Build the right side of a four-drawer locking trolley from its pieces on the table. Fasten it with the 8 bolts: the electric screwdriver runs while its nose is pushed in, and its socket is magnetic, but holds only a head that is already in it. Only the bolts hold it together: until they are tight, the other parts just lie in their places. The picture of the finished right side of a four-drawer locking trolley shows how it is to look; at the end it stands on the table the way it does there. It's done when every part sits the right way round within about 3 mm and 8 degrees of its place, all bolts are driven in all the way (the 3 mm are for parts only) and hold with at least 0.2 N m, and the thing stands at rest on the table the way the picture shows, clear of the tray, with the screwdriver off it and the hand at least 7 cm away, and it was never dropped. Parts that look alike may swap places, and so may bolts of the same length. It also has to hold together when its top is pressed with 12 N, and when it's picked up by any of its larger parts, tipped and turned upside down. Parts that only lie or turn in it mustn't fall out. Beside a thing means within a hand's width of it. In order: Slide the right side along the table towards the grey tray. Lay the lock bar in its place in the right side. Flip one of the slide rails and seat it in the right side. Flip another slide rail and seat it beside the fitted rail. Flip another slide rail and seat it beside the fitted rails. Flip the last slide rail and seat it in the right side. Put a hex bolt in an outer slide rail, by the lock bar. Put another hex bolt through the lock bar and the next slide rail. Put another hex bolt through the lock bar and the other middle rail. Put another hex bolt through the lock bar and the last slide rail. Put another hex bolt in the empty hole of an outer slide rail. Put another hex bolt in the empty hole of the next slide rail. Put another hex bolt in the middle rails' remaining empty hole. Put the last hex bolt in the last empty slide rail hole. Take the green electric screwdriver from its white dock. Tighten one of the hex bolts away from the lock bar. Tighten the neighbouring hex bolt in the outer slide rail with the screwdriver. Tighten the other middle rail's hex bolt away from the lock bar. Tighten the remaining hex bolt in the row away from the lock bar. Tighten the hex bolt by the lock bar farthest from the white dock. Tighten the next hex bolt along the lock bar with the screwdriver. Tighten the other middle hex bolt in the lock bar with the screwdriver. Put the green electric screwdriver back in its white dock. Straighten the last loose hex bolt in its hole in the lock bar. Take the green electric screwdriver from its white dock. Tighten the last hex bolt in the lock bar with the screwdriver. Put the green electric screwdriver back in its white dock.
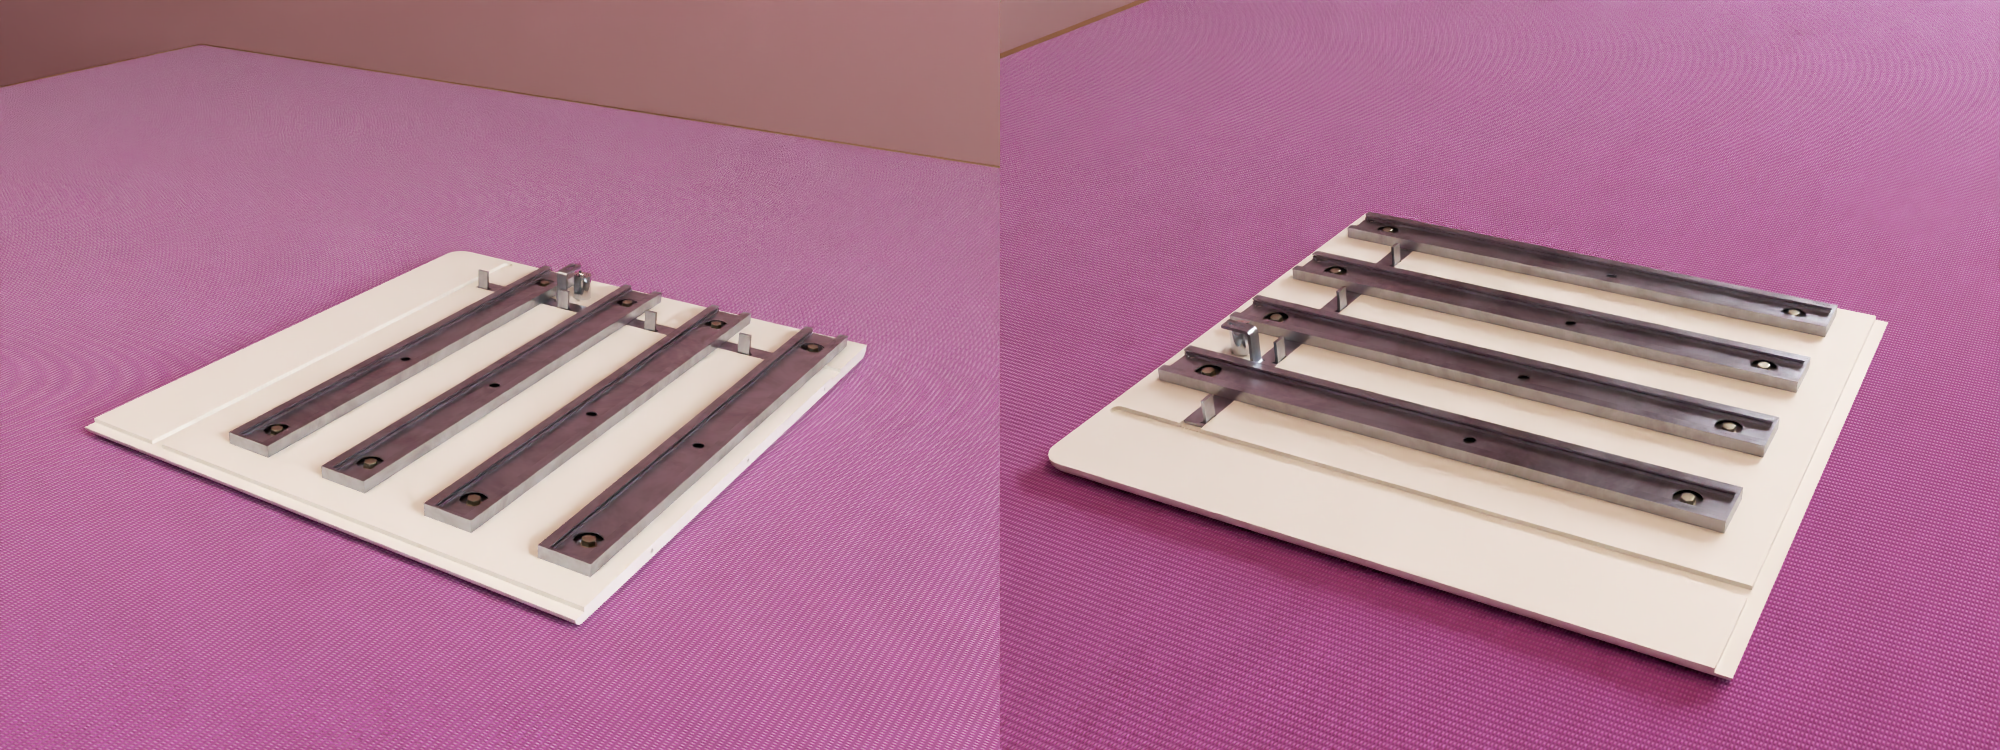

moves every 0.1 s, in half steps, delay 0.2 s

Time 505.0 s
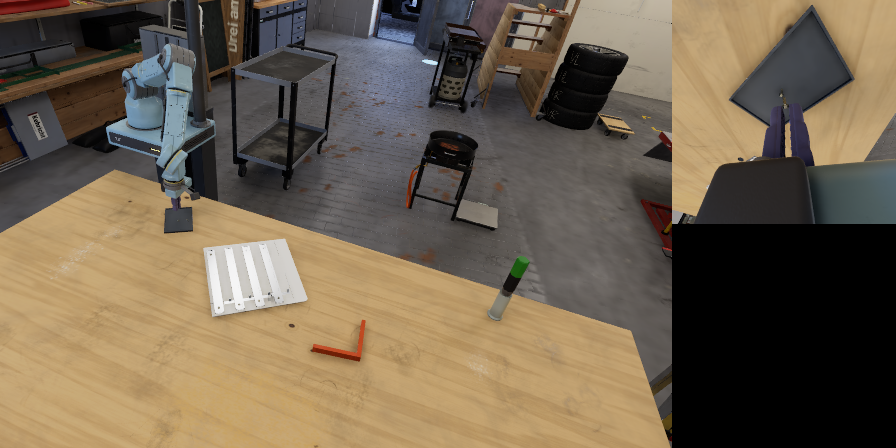C536 R382725555506600500520499598006e369609603

R537494448496468441500
R535494448500468440500e384556426
R533490449505470437500
R534488453506470440500
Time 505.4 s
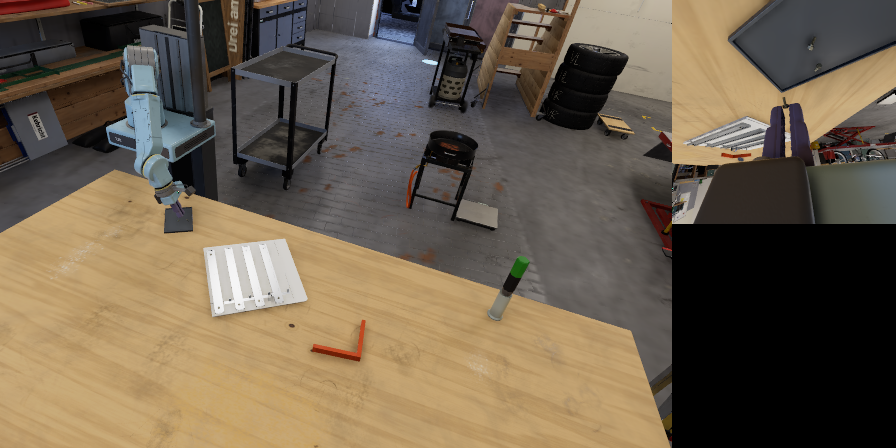C536 R389724545542591501500499600006e351612591

R531490457509472444500
R525494461511476451500
R518496472510482465500
R511496482506488479500
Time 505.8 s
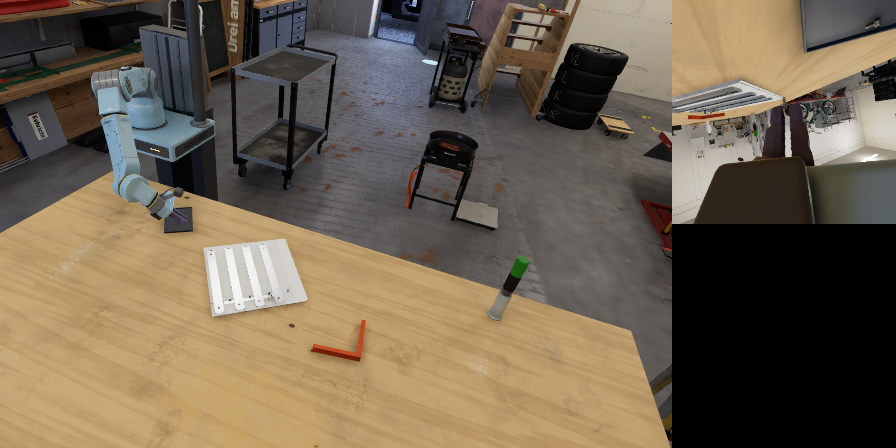C536 R397721534574564518477499597006e334632579

hold
R502502499501500496500
hold
hold
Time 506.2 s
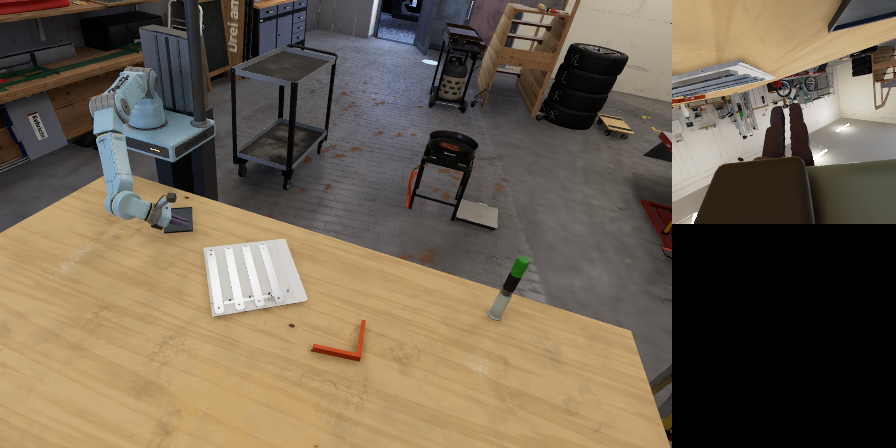C536 R399720530582549528468500595006e332646576

B500502500
B500511500
B500525500
B500539500
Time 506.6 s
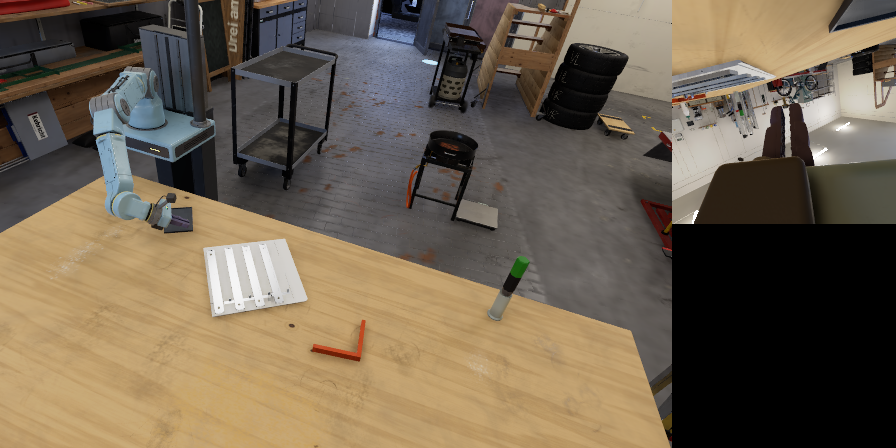C536 R399720530583549528468500595006e332646576

B500549501
B500553501
B500553501
B501548500
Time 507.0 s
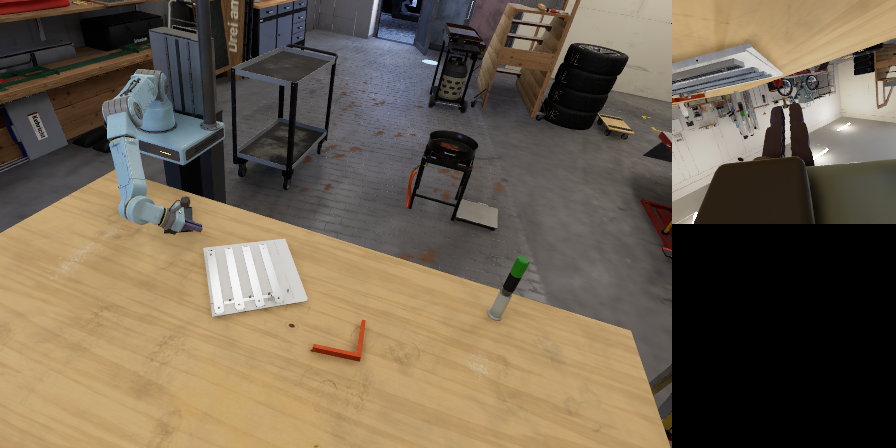C536 R417720524583549528468500595006e352646569

B501539500
R498500499 B500525500
B500509500
hold
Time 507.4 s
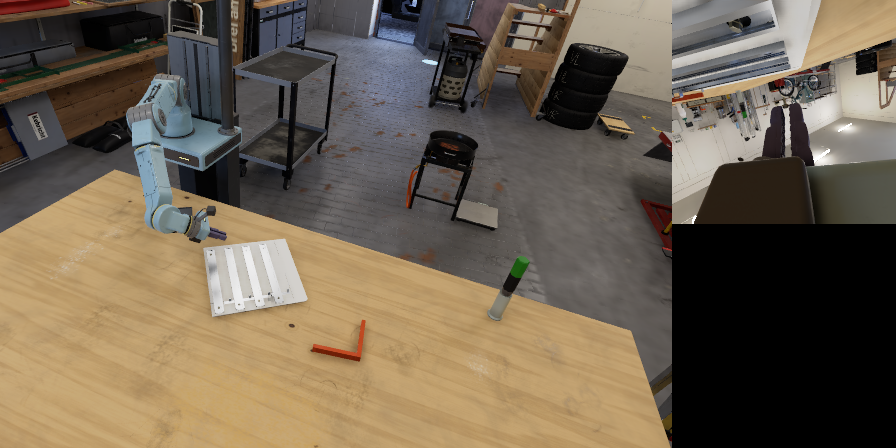C536 R434721517582549528468500595006e366646563

hold
hold
hold
hold
